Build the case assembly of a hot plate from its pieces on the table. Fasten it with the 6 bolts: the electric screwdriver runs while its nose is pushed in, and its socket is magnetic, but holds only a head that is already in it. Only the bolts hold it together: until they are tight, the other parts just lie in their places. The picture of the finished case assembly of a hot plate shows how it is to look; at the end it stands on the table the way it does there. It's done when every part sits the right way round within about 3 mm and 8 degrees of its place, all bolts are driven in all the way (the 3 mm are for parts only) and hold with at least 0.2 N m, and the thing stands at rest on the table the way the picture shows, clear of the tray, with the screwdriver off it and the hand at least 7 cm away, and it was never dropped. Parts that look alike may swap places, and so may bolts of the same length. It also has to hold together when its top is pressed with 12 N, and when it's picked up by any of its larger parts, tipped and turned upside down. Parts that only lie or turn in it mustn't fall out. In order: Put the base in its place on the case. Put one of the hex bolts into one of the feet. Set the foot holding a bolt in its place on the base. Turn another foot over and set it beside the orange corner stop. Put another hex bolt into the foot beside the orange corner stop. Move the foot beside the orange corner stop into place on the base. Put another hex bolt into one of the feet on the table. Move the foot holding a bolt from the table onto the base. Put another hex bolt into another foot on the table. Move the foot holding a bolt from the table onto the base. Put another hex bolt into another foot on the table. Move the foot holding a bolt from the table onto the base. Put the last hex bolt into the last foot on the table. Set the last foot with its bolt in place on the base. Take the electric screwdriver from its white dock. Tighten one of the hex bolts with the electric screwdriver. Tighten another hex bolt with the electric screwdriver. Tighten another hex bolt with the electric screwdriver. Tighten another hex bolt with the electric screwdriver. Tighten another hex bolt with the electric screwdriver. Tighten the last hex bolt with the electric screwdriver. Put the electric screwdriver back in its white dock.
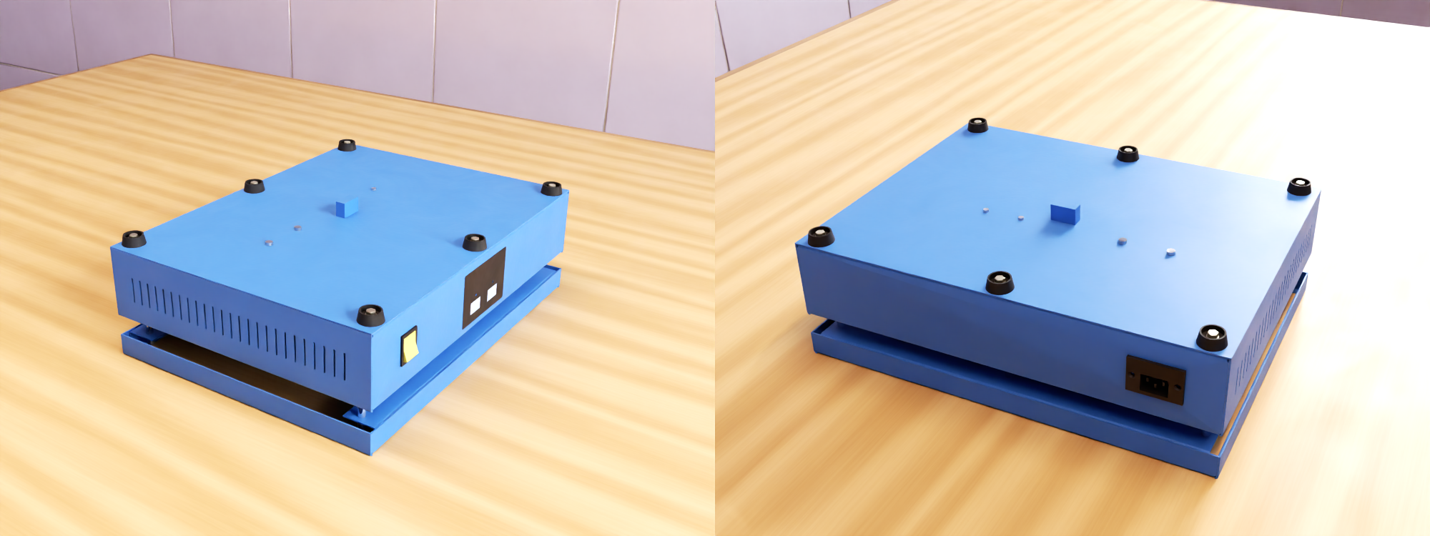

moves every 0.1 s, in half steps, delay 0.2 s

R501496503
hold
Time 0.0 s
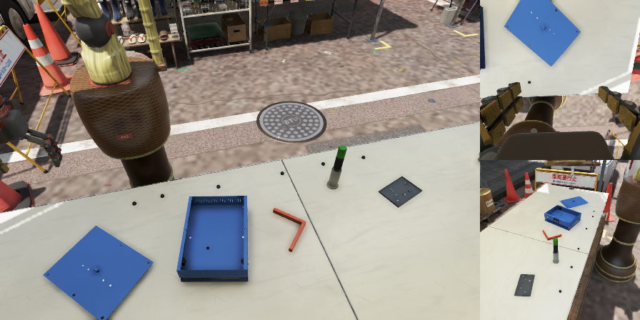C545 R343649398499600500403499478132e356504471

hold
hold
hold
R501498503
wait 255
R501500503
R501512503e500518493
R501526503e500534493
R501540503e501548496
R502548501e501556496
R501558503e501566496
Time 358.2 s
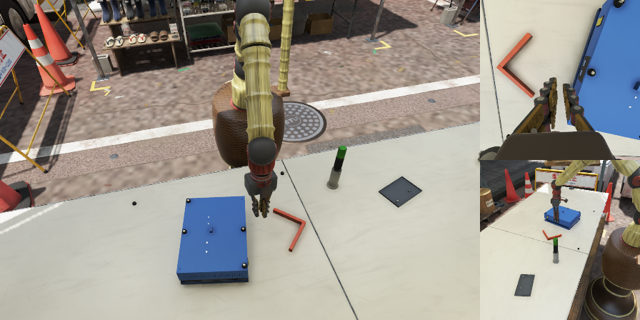C545 R510709398498600499405498470011e507574481

R600508528501532498500
R598508527498530499500
R597508525498530499500
R597510525499532497500
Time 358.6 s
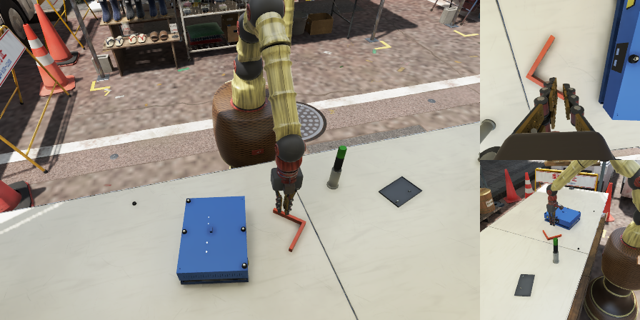C545 R533711404498600500400498495011e520574483

R598510527501532498500
R602510529501532498500
R603508530499532497500
R599508532499532497500
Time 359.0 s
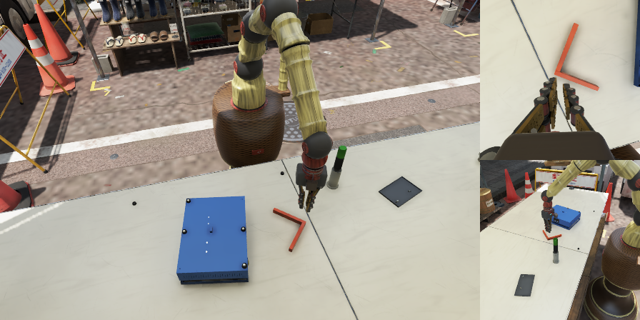C545 R551714408498600500401498514011e527575484

R598508531499532497500
R597510528499530497500
R600510528498530499500
R599514532500532500500
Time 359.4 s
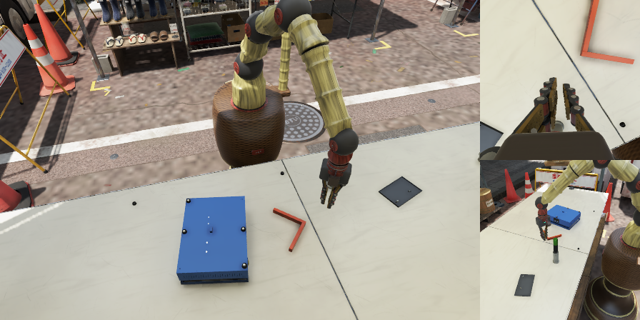C545 R575716414499600500408499538011e540579486

R602510532501532498500
R602508532499532497500
R600506530499532497500
R599508532499532497500
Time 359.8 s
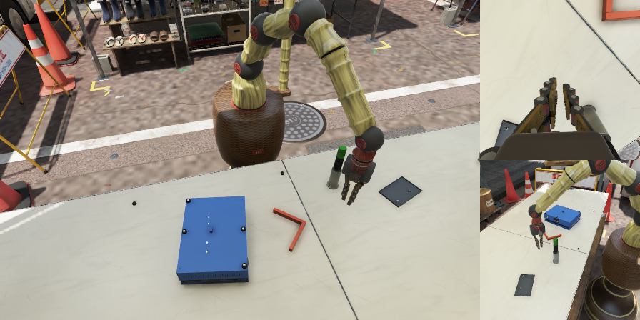C545 R596719420498600500418498558011e552584487

R599508532499532497500
R600508535499532497500
R602508536501530498500
R602508536501530498500
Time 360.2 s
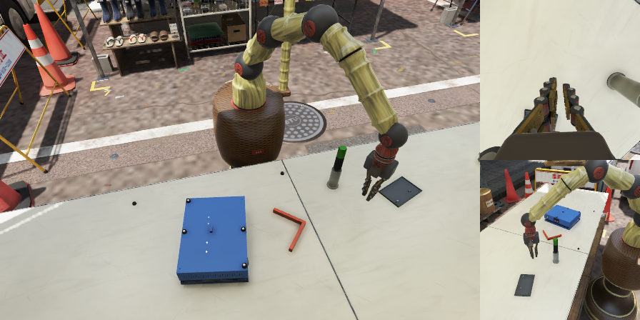C545 R617721426499600500433499575011e563590490

R603510534498532499500
R600510535498532499500
R591510534499530497500
R581506527499526497500
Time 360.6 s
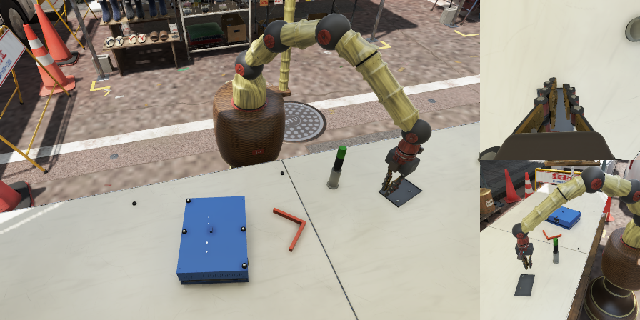C545 R636724432499600501449499586011e571596492

R561504520499520497500
R541500514499512497500
R519498508501506498500
R505498503
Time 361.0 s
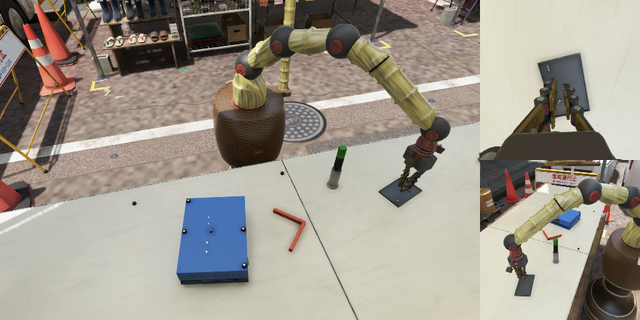C545 R653726437499600500465499594011e581605494

R500496500
R499496502498500499500
hold
hold
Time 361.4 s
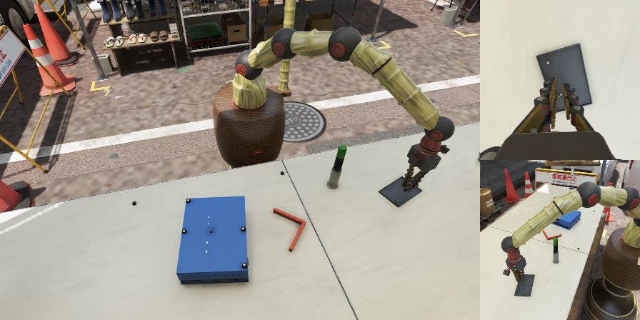C545 R656726438500600501468499595011e582606494

hold
hold
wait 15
R499496502500504500500
R503500502500508500500
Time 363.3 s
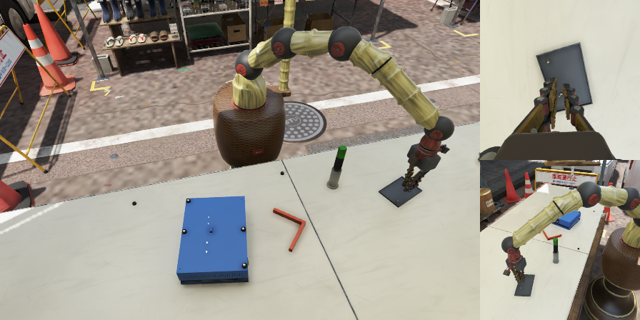C545 R656726438500600500468500595011e582606494

R508504506500514500500
R510510510500522500500
R514512512499528497500
R516514511499530497500
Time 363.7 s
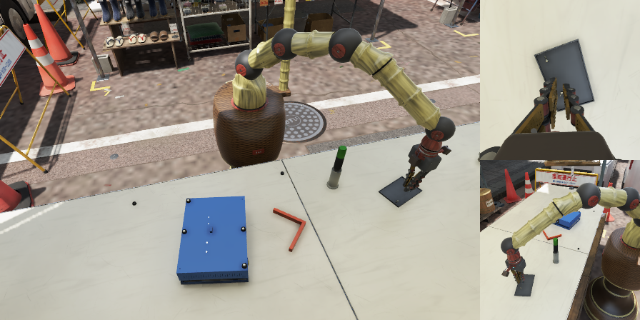C545 R658728439500600500475499597011e583608494

R515512510498528499500
R510516510500522500500
R505520506500512500500
R501524503
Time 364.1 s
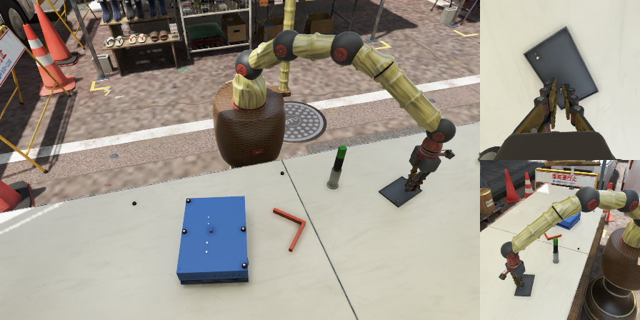C545 R661731440500600500494500600011e585611495

R499518502
R499512502
R499504502
hold
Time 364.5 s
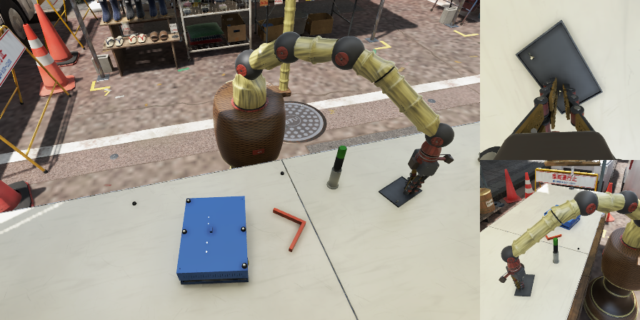C545 R662736441500600500498500600011e587614494

hold
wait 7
R498498503500502500495
hold
hold
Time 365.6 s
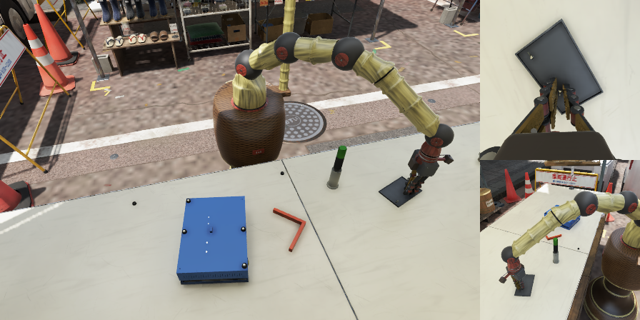C545 R662736441500600500498500600011e587615494

R496492502
R496498502
hold
hold
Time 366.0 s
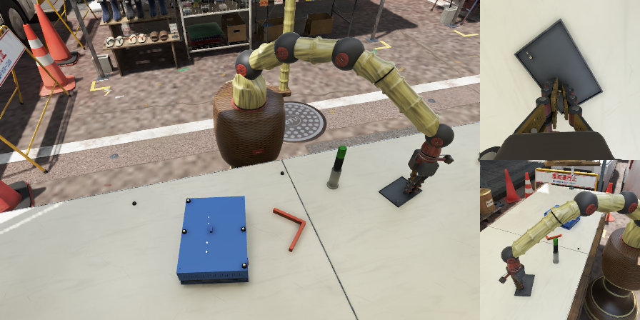C545 R662736441500600500499500600006e587615494

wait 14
R496492502
R494482501
R484466499498492499500
R467452492498480499500
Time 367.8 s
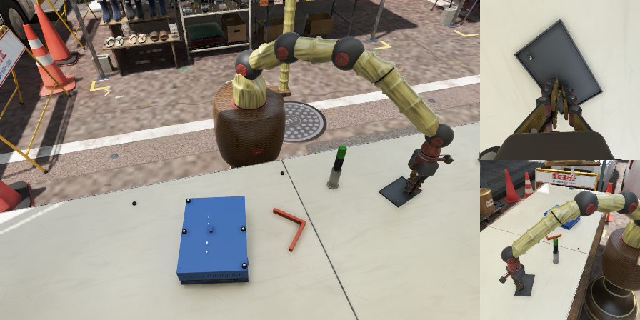C545 R662736441500600500499500600006e587615494

R440448485500464500500
R414454477502448501500
R398462471502436501500
R392464469500430500500
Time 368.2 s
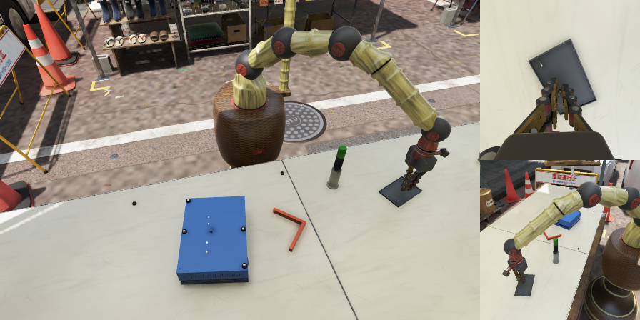C545 R651727438501600500476500597006e579603494

R391464471500430500500
R391462471502430501500e448450484
R394464473501430503500
R397464473499430502500
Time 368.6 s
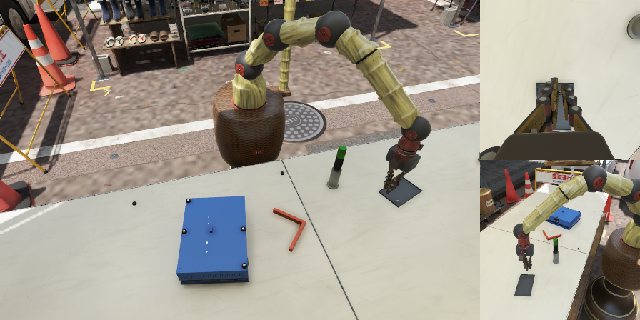C545 R629721432501600500433500575006e567590492

R393472475501430503500
R393474472502430501500
R390482473501428503500
R387490473499428502500
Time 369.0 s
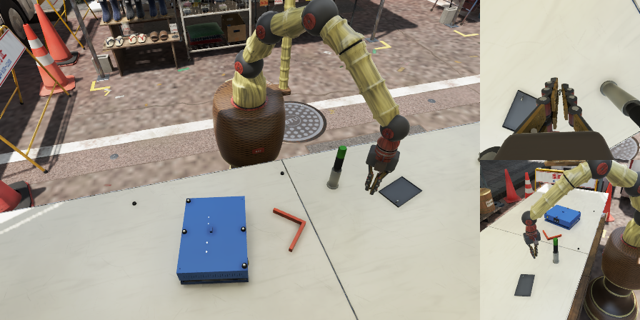C545 R611716427500600500408500540006e558583491

R386498475499428502500
R388508476500430500500
R392514477501430503500
R393516475499430502500
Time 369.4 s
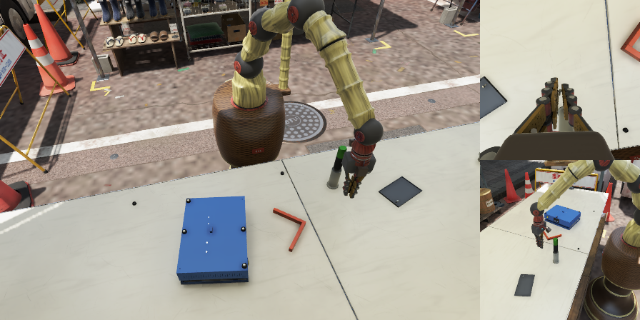C545 R585715421500600500401500486006e544577489

R392520477499430502500
R391520476500430500500
R392516474499432502500
R392516474499434502500
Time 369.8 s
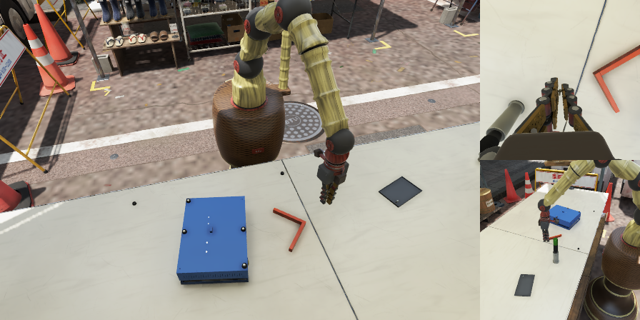C545 R567719416500600500416500446006e536577486

R401518478499440502500
R415520483499446502500
R440518488499460502500
R467516494499476502500
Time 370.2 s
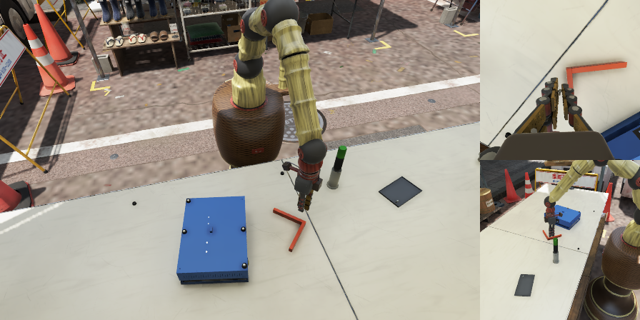C545 R546724411500600500447499415006e526577482

R487510501499490502500
R496504502
hold
hold
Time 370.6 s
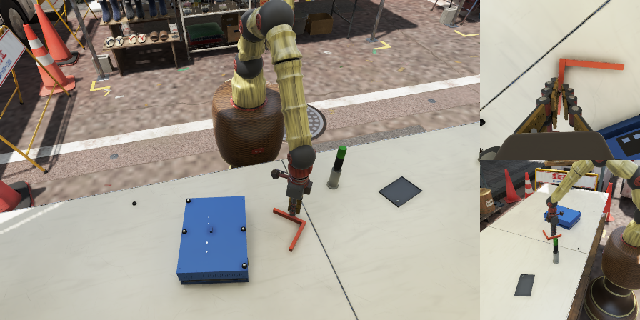C545 R540727409499600499461499408006e523579479

hold
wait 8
R498500503
R497506505
R497512508
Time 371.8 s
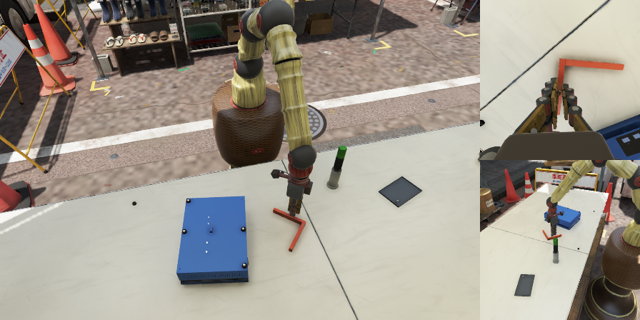C545 R540727409499600499461498408006e523579479

R497518508
R498520506
R498516503
R500508500
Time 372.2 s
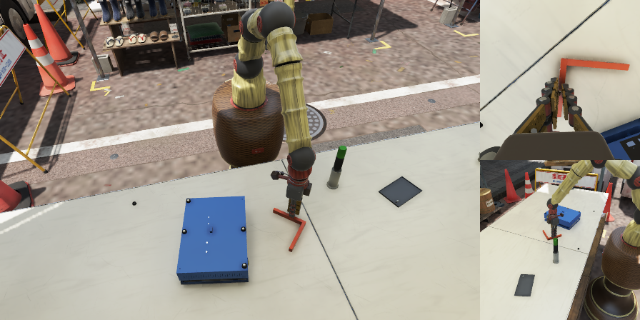C545 R540731411499600499461499408006e523581478

hold
hold
hold
hold
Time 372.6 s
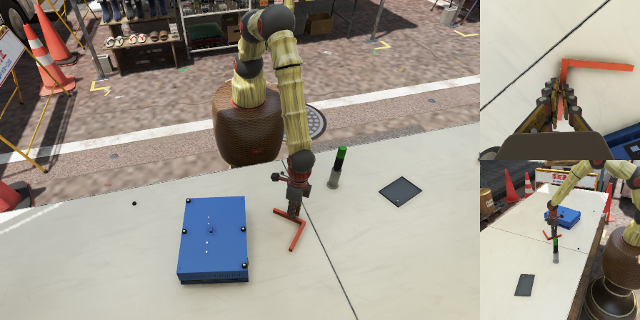C545 R540732410499600499461498408006e524582477

R497498501
hold
R497498501500500500505
hold
R497496501
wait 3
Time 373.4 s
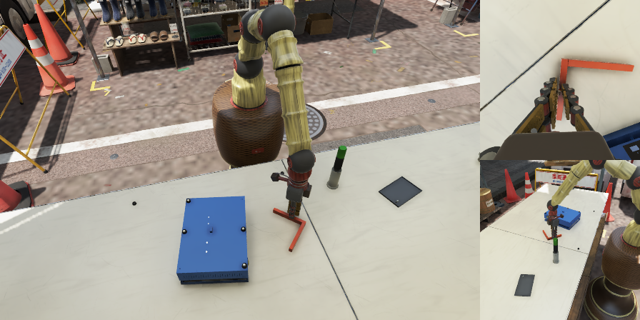C545 R540732410499600499461498408010e524582477

hold
hold
hold
hold
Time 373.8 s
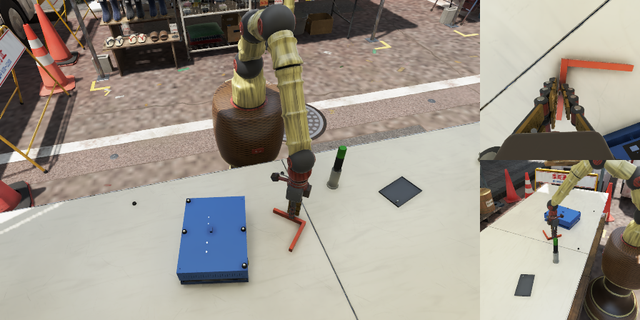C545 R540732410499600499461498408011e524582477

hold
hold
hold
hold
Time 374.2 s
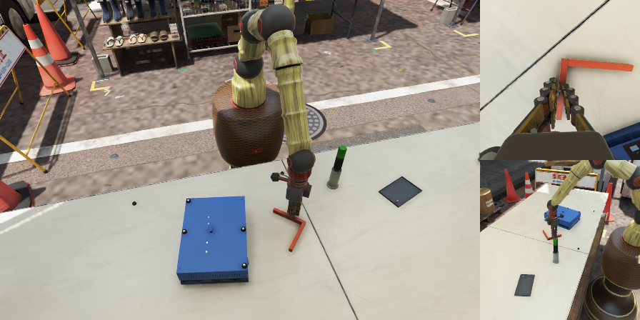C545 R540732410499600499461499408011e524582477

hold
R499492502
R497484501
R497482501504500505500
R499488502509502516500
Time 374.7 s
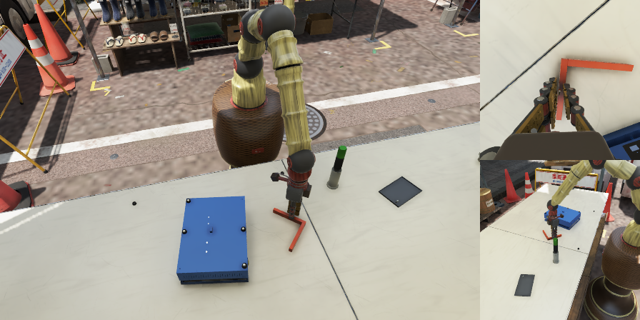C545 R540732410499600499460499408011e524582478

R501496503512504528500
R503498499515504537500
R503496499518504544500
R503496499520506548500
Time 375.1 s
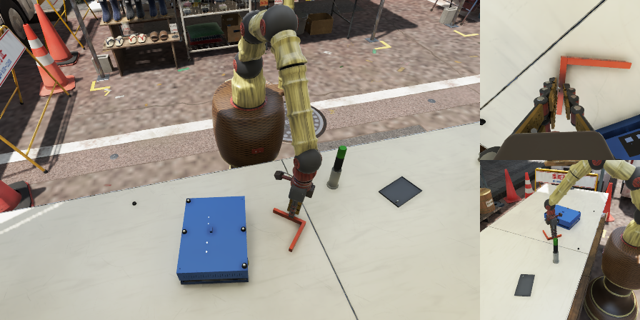C545 R540730410489599504459499409011e527583476

R503496499520506548500
R503498499521506546500
R502498501523506545500
R502500501524506546500
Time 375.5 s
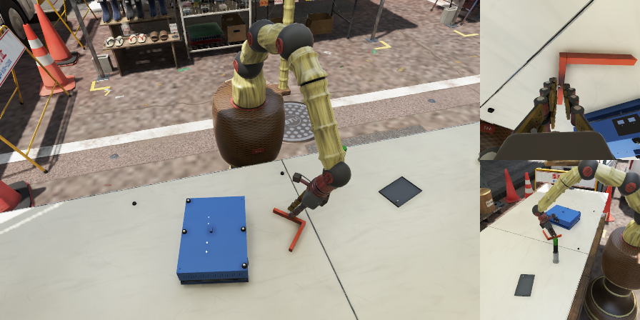C545 R541729410460590518456499410011e539595470

R500502500524506546500
R500504500524506546500
R499504502522504542500
R498504503520504538500
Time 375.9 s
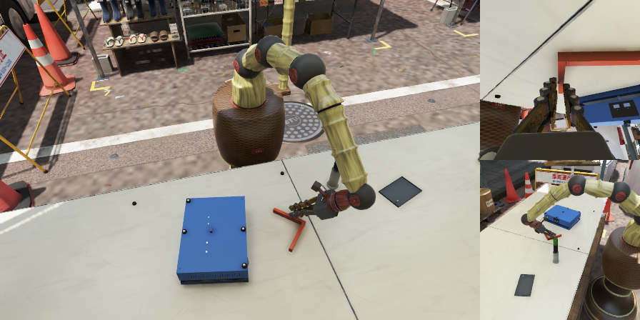C545 R541729409437570534453500412011e549617462

R498502503516502530500
R495502504511502522500
R494504505508502513500
R493510507
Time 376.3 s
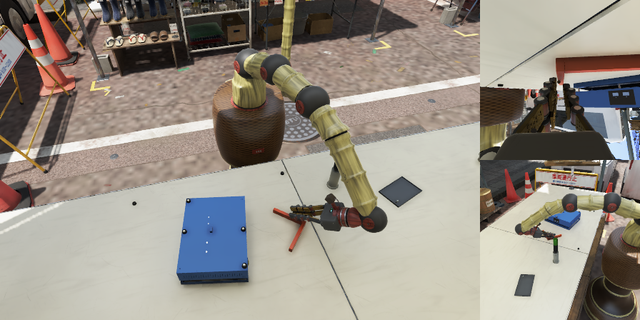C545 R542730409423545545450499414011e555644457

R494508505
hold
hold
hold
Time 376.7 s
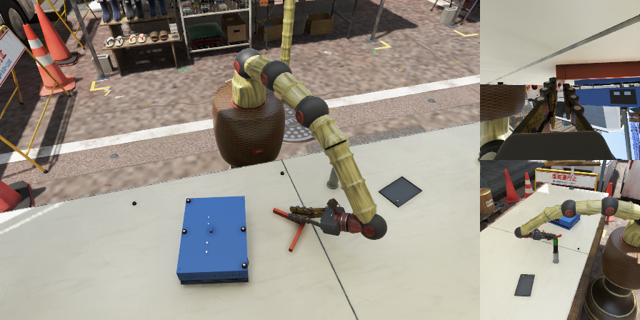C545 R541732410421540547449500414011e555648457

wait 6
R496498502498500499495
hold
hold
hold
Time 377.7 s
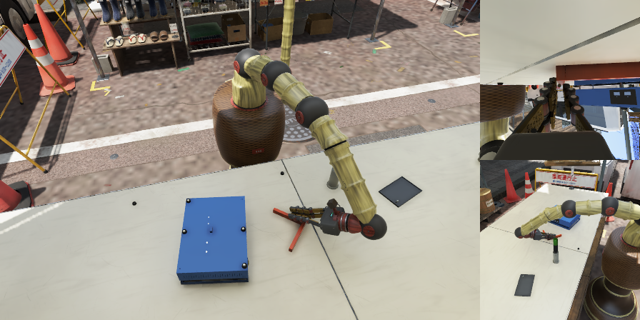C545 R541732409421541546449499414011e555648457

hold
hold
hold
hold
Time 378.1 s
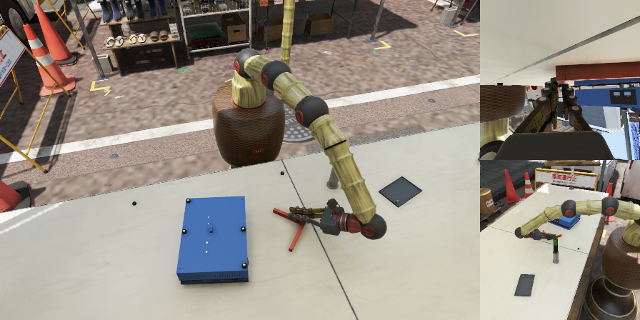C545 R541732410421541546449499414006e555648457

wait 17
R498490503
R497478505
R491456506
R482438505499500497500
R459428506497500493500
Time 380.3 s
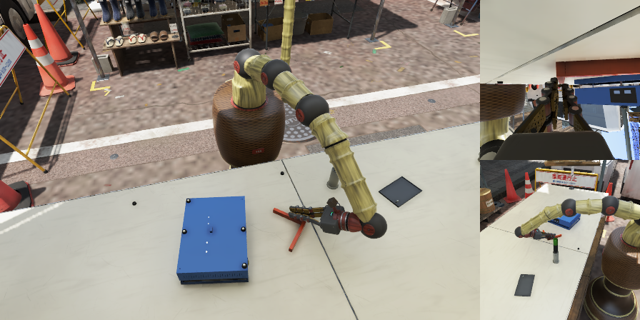C545 R541730410421541546449499414006e555646457

R434428508492500490500
R417428511492500487500
R412432512491500484500
R407444511491500484500
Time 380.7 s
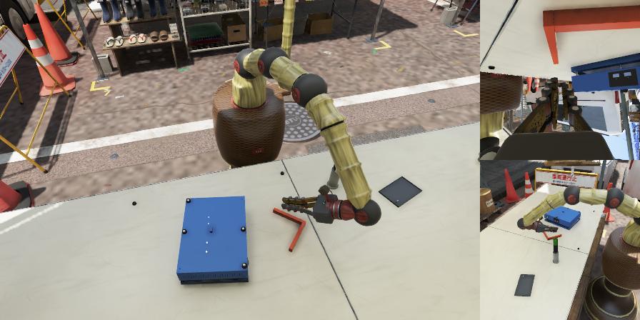C545 R529715411424547544449499414006e547621459

R400456511491500484500
R393470514493500485500
R391476517492500487500
R388484518492500487500
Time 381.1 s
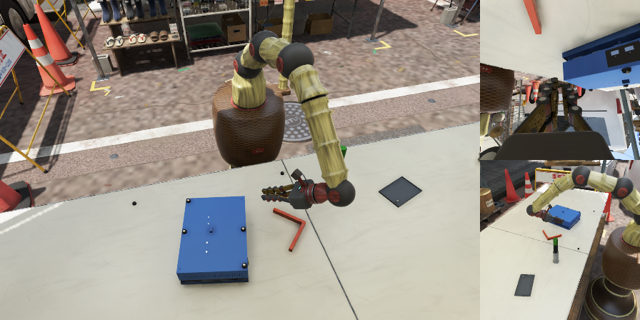C545 R513707414428556541450499414006e537604462

R386486514492500487500
R384490513492500487500
R386490511492500487500
R387492509492500487500
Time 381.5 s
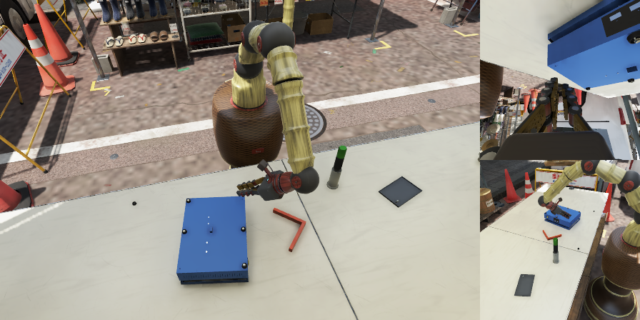C545 R490705417434565538449499414006e523591467

R385492508492500487500
R388492510492500487500
R390490512492500487500
R390492514492500487500
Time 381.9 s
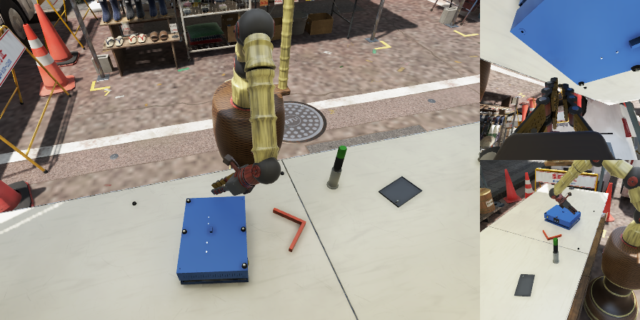C545 R468704419440573535449499414006e508583472

R391494517492498487500
R391504517492498487500
R391512517492500487500
R392524515492500487500
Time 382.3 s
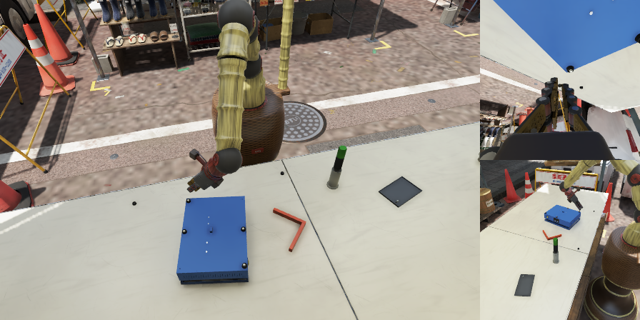C545 R445703422448580530449499414006e494577477

R393530514490500486500
R398536514490500486500
R402540515491500489500
R407548516491498489500
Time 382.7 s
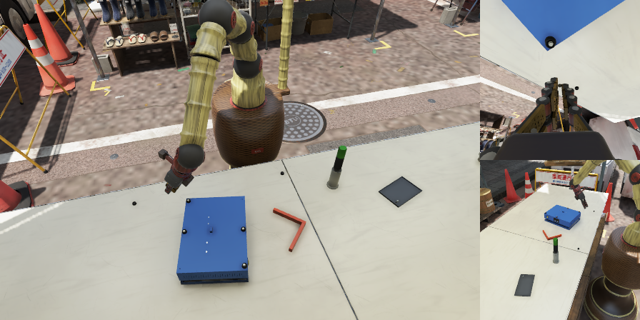C545 R423709425456586526449500414006e480577480

R408554517491498489500
R408556517492500487500
R408556517492500487500
R418548514492498490500
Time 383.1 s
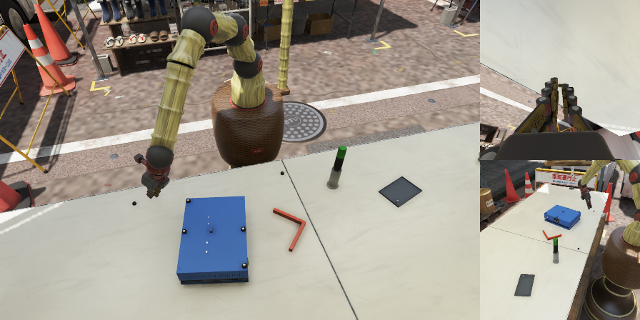C545 R404720428464591521449500414006e466582481

R432542511493498493500
R457530507493500495500
R476520503495500497500
R492508502
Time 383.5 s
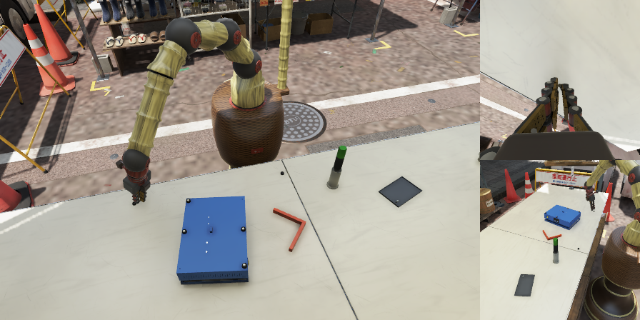C545 R387731430472594516449500414006e451592481

hold
hold
hold
hold
hold
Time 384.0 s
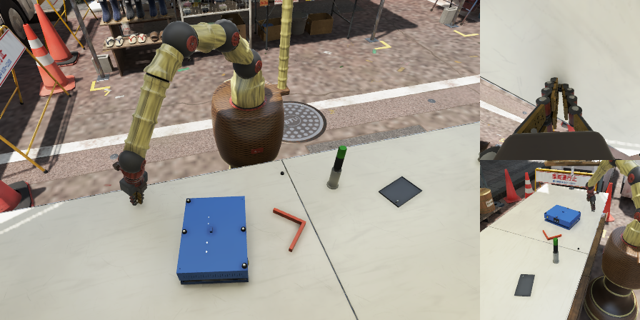C545 R386732430472595515449499414006e450593481

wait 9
R495496504
R487496508
R480498511
R481500514
R488504511
